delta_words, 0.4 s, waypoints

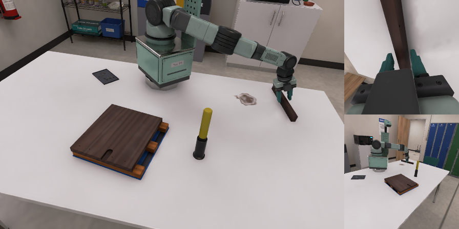R 627 647 938, 34 94 -1, -94 34 2, 42. Camera 684, 4 65 76, 100 -5 0

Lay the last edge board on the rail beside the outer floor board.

R right 2 down 5 tipaway 0 close 5
